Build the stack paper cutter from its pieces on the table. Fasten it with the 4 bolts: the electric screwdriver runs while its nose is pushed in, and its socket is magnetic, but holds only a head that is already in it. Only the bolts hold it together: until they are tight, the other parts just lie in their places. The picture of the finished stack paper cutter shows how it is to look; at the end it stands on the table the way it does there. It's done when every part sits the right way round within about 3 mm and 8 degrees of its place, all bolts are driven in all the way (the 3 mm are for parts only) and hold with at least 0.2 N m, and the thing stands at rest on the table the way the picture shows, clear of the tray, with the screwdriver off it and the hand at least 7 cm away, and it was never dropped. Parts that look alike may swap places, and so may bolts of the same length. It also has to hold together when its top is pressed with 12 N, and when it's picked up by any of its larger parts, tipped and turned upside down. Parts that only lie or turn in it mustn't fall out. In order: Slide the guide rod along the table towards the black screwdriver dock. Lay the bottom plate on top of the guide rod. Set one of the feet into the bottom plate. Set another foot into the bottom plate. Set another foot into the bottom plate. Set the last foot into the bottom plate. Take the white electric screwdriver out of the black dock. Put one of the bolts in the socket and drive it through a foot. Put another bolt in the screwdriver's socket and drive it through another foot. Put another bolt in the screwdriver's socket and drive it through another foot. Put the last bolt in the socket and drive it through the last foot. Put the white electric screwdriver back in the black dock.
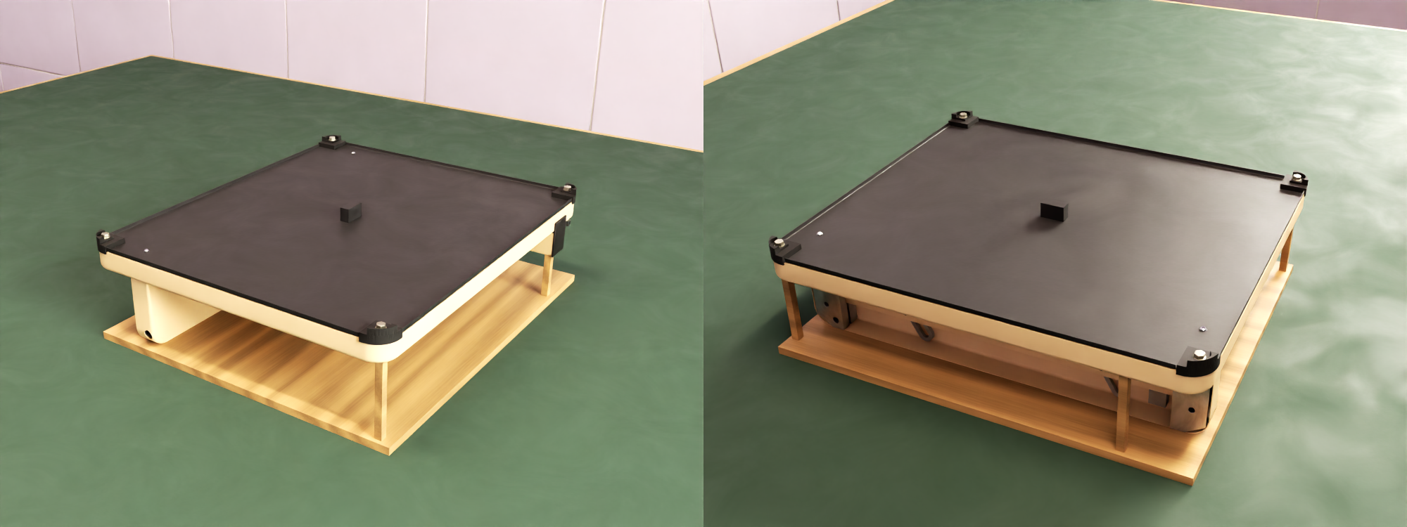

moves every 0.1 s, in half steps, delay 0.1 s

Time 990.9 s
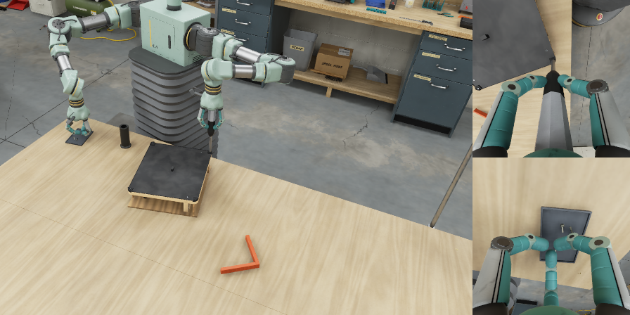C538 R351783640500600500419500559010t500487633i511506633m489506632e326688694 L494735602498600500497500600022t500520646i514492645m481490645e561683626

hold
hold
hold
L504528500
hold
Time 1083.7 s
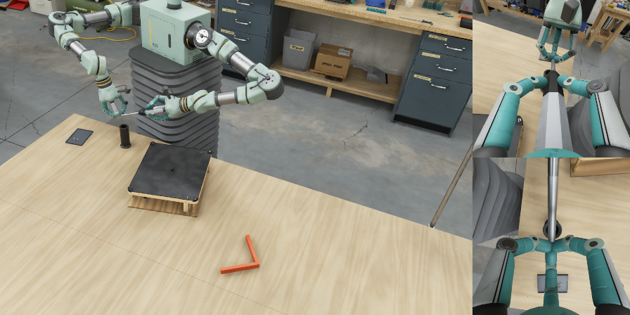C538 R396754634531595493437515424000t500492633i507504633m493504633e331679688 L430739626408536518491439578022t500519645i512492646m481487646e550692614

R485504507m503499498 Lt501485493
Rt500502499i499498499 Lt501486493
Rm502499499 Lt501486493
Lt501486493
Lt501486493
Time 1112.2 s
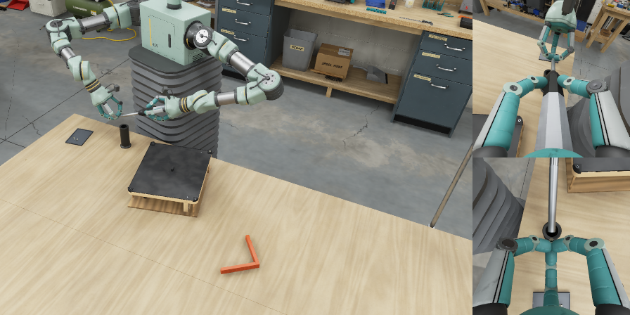C538 R395756634552585489443525422000t500492633i507504633m493504633e325690697 L430739626409536518491439578022t500519646i512491646m481487646e550692614

R503494503 Lt499487493
Lt499487493
hold
Lt499487494
Lt499487494
Lt499487494
Lt499487493
Lt499486493
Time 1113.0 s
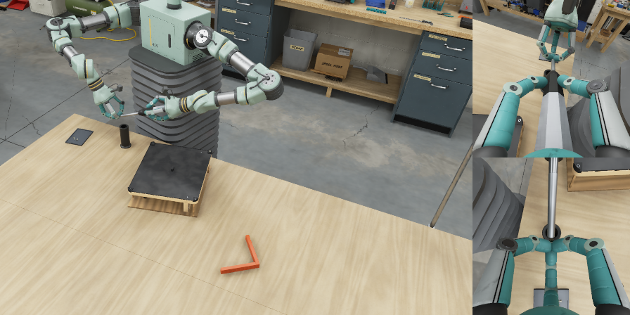C538 R396755634550586489442524422000t500492633i507504633m493504633e325689696 L430739626409536518491439578022t500519645i512492646m481487646e550692614

Lt499486493
Lt499487494
Lt499487494
Lt499487494
Lt499487493
Lt499486493
Lt499487493
Lt499487494
R503498503 Lt499487494
R506498504 Lt499487494
R507496506501500502500 Lt499487493
R507496506 Lt499487493
Lt499487493
R503496503 Lt499487494m527515483
Lt499487494
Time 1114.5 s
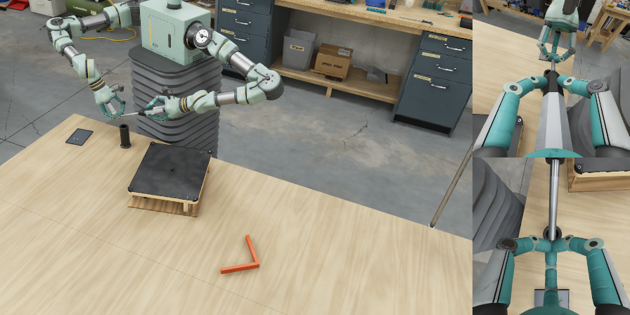C538 R397755634549587490442524422000t500492633i506504633m493504633e326688695 L430739626409536518491439578022t500519645i512492646m481487646e550692614

R503496501 Lt499487493
Lt499486493
R503498503 Lt499486493
Lt499487494
R503498503500500504500 Lt499487494
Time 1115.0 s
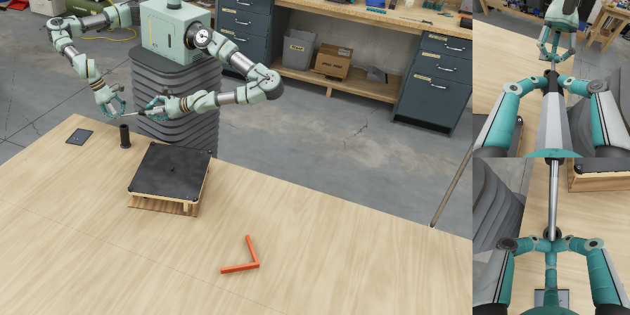C538 R397755634549587490441524422000t500492633i506504633m493504633e326688695 L430739626409536518491439578022t500519645i512492646m480487646e550692614

R503498501502500514500 Lt499487494
R501496502505500524500 L497496503504500498500t499487494
R501494502506500528500 L499496503518494496500t499487493
R499492503505500526500 L499498503534486493500t499487493
R499494503 L499500503548480489500t499487493
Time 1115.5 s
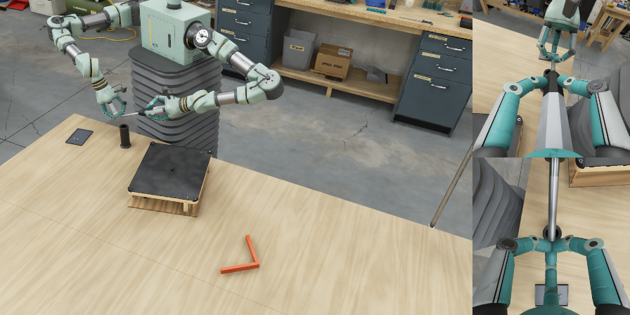C538 R397755634539592492439519423000t500492633i506504633m493504633e329682690 L430739626409537518489436576022t500519645i512492646m480487646e550692614

L497500503556476487500t499487494
R499498503500500504500 L498500505560476486500t499487494
L498498505560476486500t499487494
L499498503560476486500t499487494
L501498502560476486500t499487494
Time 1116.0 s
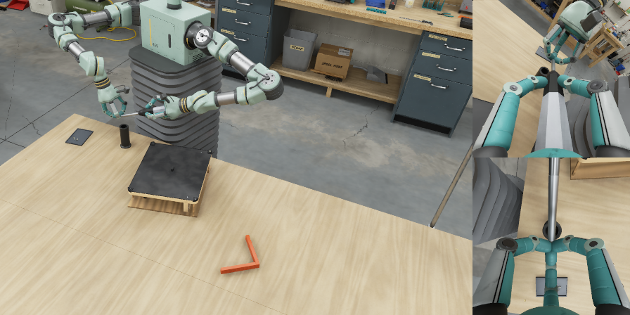C538 R396755634534594492438516423000t500492633i506504633m493504633e330680688 L430740626409537518474415545022t500519645i512492646m481487646e549692614

L499500503560476486500t499487494
L499500503560476486500t499487494e492494493
L498498505560474486500t499487494m528515482
L500496504558476487500t499487494
R500496504502500504500 L500496504543482489500t499487494
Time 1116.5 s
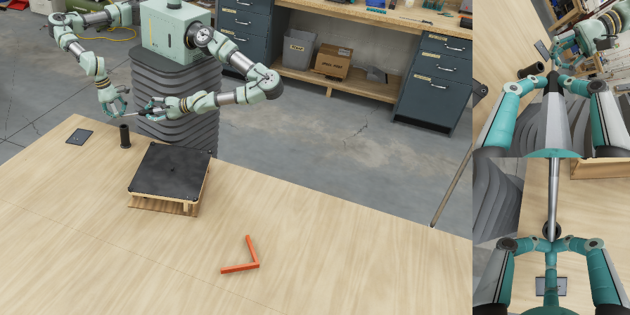C538 R396754634534594492438516423000t500492633i506504633m493504633e330680688 L431740625409538518462408505022t500519645i512492646m481487646e549691613

R503496505502500508500 Lt499487493
R504494505 Lt499487494
Lt499487494
Ri496495496 Lt499487494m527515483
Lt499487494
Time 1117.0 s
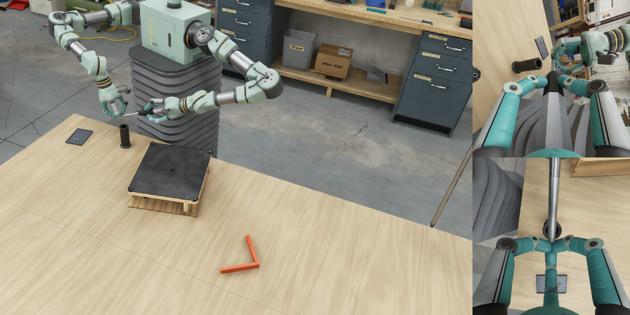C538 R397754634530595493438514423000t500492633i506504633m493504633e331678687 L431740625410539519459410488022t500519645i512492646m481487646e549690613

R502496504 Lt499487494
Lt499487494
Lt499487494
Lt499487494
Lt499487494
Lt499487494
Lt499487494
Lt499487494
R499498503 Lt499487494
R494502505 Lt499487494
R487504506t500503498i497496497m504498497 Lt499487494
R484504508i498496498m504498498 Lt499487494m527515482
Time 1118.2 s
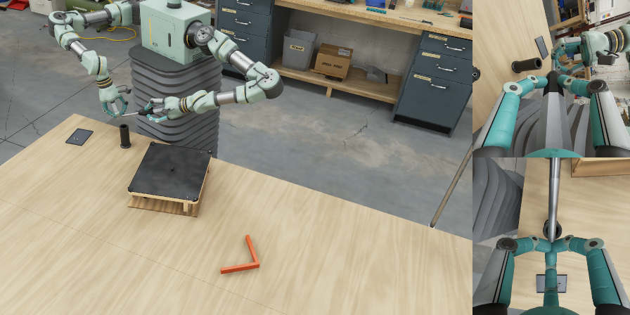C538 R397754634530595493438514423000t500492633i506504633m493504633e331678687 L431740626410539519459410488022t500519645i512492646m481487646e549690613

R484504508i498497498m503499498 Lt499487494
Rt500502498 Lt499487494
R494500505 Lt499487494
Rt500502499i498499498 Lt499487494
R499500503m502499499 Lt499487494
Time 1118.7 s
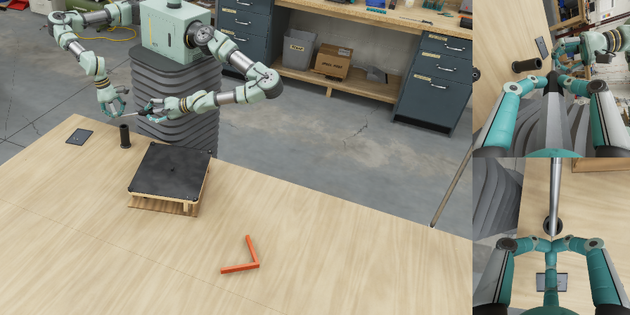C538 R394755635530595493438514423000t500492633i507504633m493504633e330679688 L431740625410539519459410488022t500519645i512492646m481487646e549690613

Lt499487494
Ri498499499 Lt499487494
Lt499487494
Lt499487494
Lt499487494
Lt499487494
Lt499487494
Lt499487494
Lt499487494m527516483
Lt499487494
Lt499487494
Lt499487494
Lt499487494
Lt499487494
Lt499487494
Lt499487494
Lt499487494
Lt499487494
Lt499487494
Lt499487494
Lt499487494
Lt499487494
Lt499487494
Lt499487494
Lt499487494
Lt499487494
Lt499487494
Lt499487494
Lt499487494
Lt499487494
Lt499487494
Lt499487494
Lt499487494
Lt499487494
Lt499487494
Lt499487494
Lt499487494
Lt499487494
Lt499487494
Lt499487494
Lt499487494
Lt499487494
Lt499487494
Lt499487494
Lt499487494
Lt499487494
Lt499487494
Lt499487494
Lt499487494
Lt499487494
Lt499487494
Lt499487494
Lt499487494
Lt499487494
Lt499487494m526516483
Lt499487494
Lt499487494
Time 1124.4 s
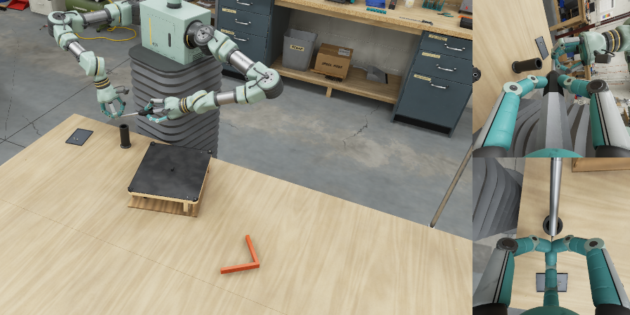C538 R394756635530595493438514423000t500492633i506504633m493504633e330679688 L431740625410539519459410488022t500519645i512492646m481488646e549690613

Lt499487494
Lt499487494
Lt499487494
Lt499487494
Lt499487494i477508486
Lt499487494
Lt499487494
Lt499487494
Lt499487494
Lt499487494
Lt499487494
Lt499487494
Lt499487494
Lt499487494
Lt499487494
Lt499487494
Lt499487494
Lt499487494
Rt500501499m502499499 Lt499487494
Rt500500499i500500499m500500499 Lt499487494
Rt500497499i503501499m498502499 Lt499487494m527515483
Rt500495500i505502500m496503500 Lt499487494i477508485
Lt499487494
Lt499487494
R497498503502502499500i501501500 L502496504t499487494
R487502506504508498500 L510490498500498496500t499487494
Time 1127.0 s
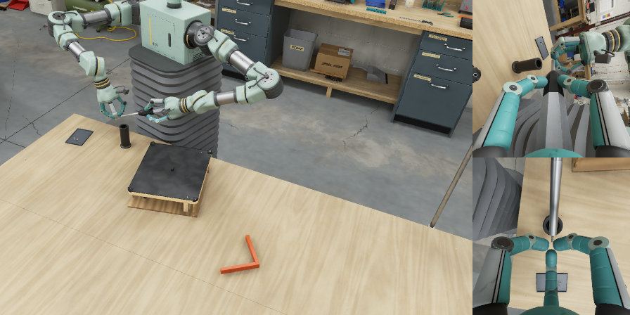C538 R394756635530595493438514423010t500487633i511506633m489507633e330679688 L431740625410539519459410488022t500519645i512492646m481487646e549690613

R475506507506520499500 L518482492502498490500t499487494
R465510510513542500500 L522474481505496478500t499487494
R460512509521562502500 L519472474506494466500t499487494
R459512510525582502500 L510472460507490453500t499487494
R458514509529594502500 L501474449506484447500t499487494
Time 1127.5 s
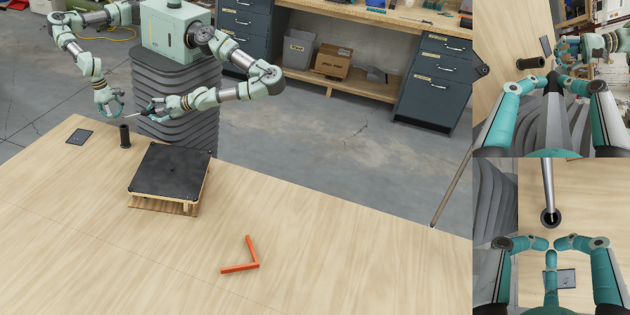C538 R389757636529595494423520440010t500487633i511506633m489507633e328680691 L434737622414548519449415485022t500519645i512492646m481487646e551686615

R457514507529602502500 L493470437506482442500t499487494
R455516508529604502500 L491468434505478440500t499487494m526516483
R454516506528606503500 L491464434505478440500t499487494
R453516504527606501500 L491460438503478439500t499487494
R453518504525608502500e493512510 L490456445501476440500t499487494
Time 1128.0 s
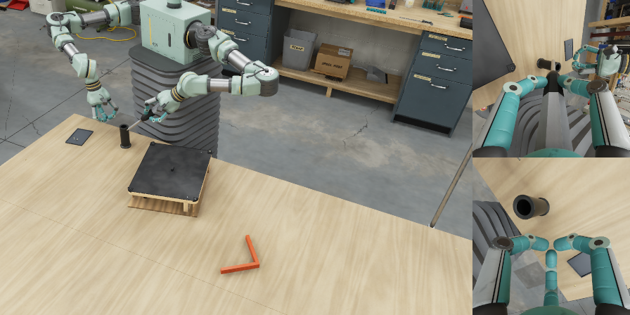C538 R381761636524597495403524504010t500487633i511506633m489507633e326683694 L434734610436576513424440474022t500519645i512492646m481487646e540686605

R453518502525608502500 L491450458501476440500t499487494i477508486e390466434
R453520502526608503500 L494448478499476441500t499487494
R453518499524608504500 L497450499497474442500t499487494
R454520501521608503500 L502464523496474443500t499487494
R455522503521608503500t500499500i501500500 L504478538494474443500t499487494
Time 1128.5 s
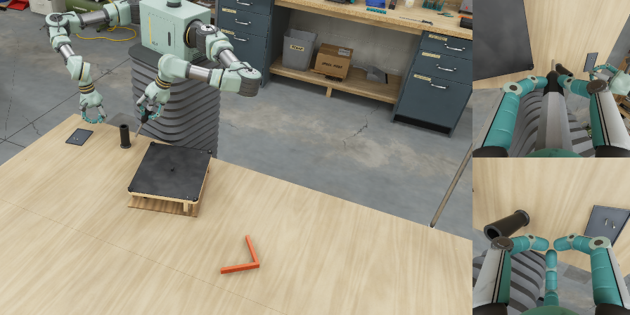C538 R372765636519598496430516569010t500487633i511506633m489507633e325684696 L433726604467594505412472461022t500519645i512492646m481488646e520679594

R453518504520608504500 L504492542494476448500t499487494
R455518508520608504500 L502504539492480453500t499487494
R454520506518608505500 L501514530494484463500t499487494
R454520506516610506500 L499518522495488474500t499487494
R454520506514610507500 L500514513t499487494
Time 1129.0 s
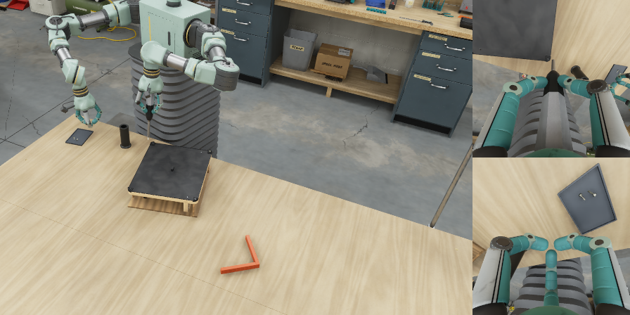C538 R363769636514599497491504600011t500486633i512506633m489507633e324688698 L434726610497600499414497449022t500520645i512492646m481488646e502673589

R452518507514610507500 Lt499487494
R454516506513610505500 Lt499487494
R453518504511610506500 Lt499487494
R457518502511610506500 Lt499487494
R458516500510608507500 Lt499487494m527515483
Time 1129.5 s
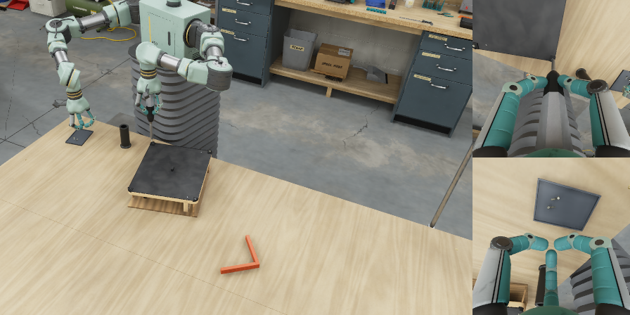C538 R354773637508600498559496581011t500486633i512506633m489507633e323693700 L435728610502600498415500447022t500520645i512492646m480488646e500673589

R459518501508610507500 Lt499487494
R459518501508608507500 Lt499487494
R461520502505604506500 Lt499487494
R469522503505598506500 Lt499487494
R476522505503584505500 Lt499487494
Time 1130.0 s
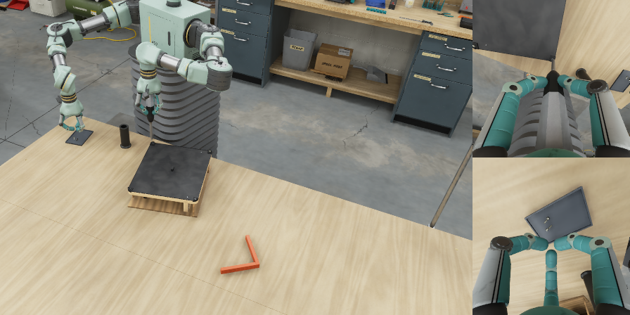C538 R346777637503600500597497523011t500486633i512506633m489507633e324698702 L435728610502600498415500447022t500520645i512492646m481488646e500673589

R482522504503570505500 Lt499487494
R487526506502554504500 Lt499487494
R491526504500540504500 Lt499487494
R495522504 Lt499487494
Lt499487494
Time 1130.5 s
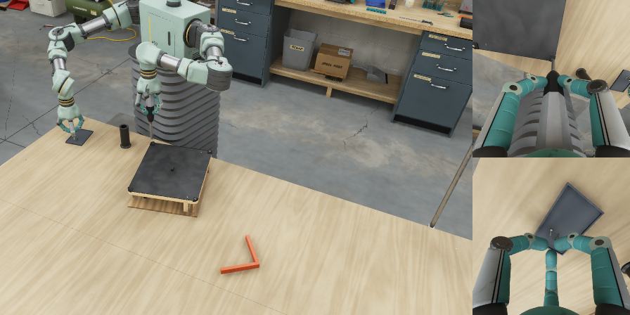C538 R343782637500600500598500482011t500486633i512506633m489507633e325702702 L435728610502600498415500447022t500520645i512492646m481488646e500673589

Lt499487494
R502500504500502500500 Lt499487494
Lt499487494
Lt499487494
Lt499487494
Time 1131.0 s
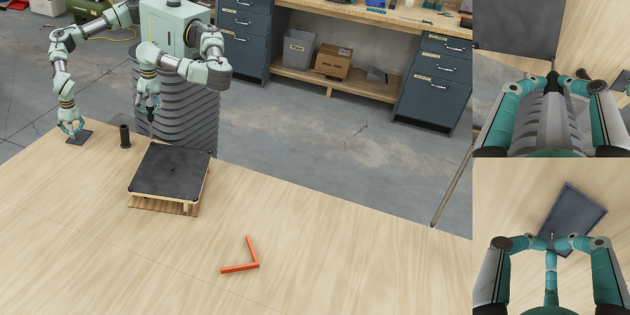C538 R342783637500600500598500479011t500486633i512506633m489507633e325703702 L435728610502600498415500447022t500520645i512492646m481488646e500673589

R499496503 Lt499487494
Lt499487494
Lt499487494
Lt499487494
Lt499487494
Lt499487494
Lt499487494
Lt499487494
Lt499487494
Lt499487494
Lt499487494
Lt499487494
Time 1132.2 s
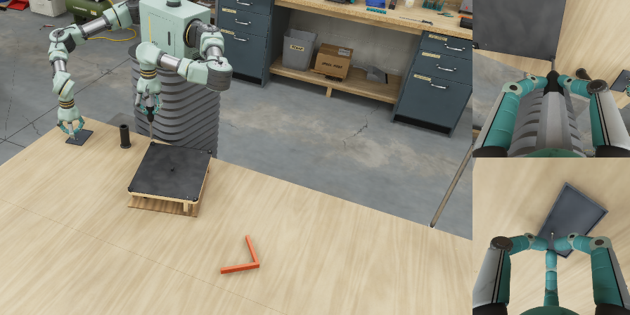C538 R342783637500600500598500479011t500486633i512506633m489507633e325703702 L435728610502600498415500447022t500520645i512492646m481488646e500673589

Lt499487494
Lt499487494
Lt499487494
Lt499487494
Lt499487494
Lt499487494
Lt499487494
Lt499487494
Lt499487494
Lt499487494
Lt499487494i478508487
Lt499487494
Lt499487494
Lt499487494
Lt499487494
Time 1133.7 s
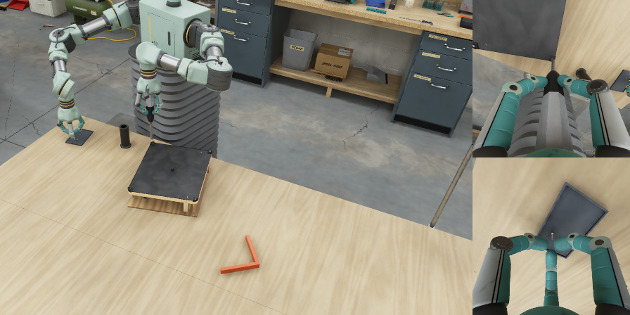C538 R342783637500600500598500479011t500486633i512506633m489507633e325703702 L435728610502600498415500447022t500520645i512492646m481487646e500673589

Lt499487494i478507487
Lt499487494
Lt499487494
Lt499487494
Lt499487494
Lt499487494
Lt499487494
Lt499487494
Lt499487494
Lt499487494
Lt499487494
Lt499487494
Lt499487494
Lt499487494
Lt499487494
Lt499487494
Lt499487494
Lt499487494
Lt499487494
